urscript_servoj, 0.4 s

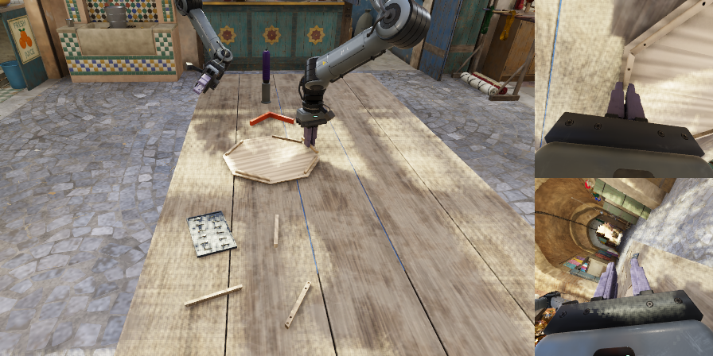R joints -15 57 -77 107 62 26 -92, 258 -197 183, 87 50 0, 29 -50 -82, 26. L joints 52 48 -125 122 -38 -51 24, 142 215 40, -1 0 -100, 85 -52 0, 8. Torso joints 543. Base. Camera 1108 771 595, -67 -51 -54, -61 79 1
servoj([-0.2556, 0.9967, -1.3359, 1.8756, 1.0745, 0.4452, -1.6015]) # right
rq_move(183) # right
servoj([0.9106, 0.8447, -2.1799, 2.1214, -0.6606, -0.8896, 0.4163]) # left
rq_move(234) # left
set_torso([0.543])
set_base([0.000, 0.000, 0.0000])

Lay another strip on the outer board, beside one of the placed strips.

servoj([0.8961, 0.8381, -2.1876, 2.0963, -0.6226, -0.8860, 0.3859]) # left
rq_move(255) # left
set_base([0.000, 0.000, 0.0001])
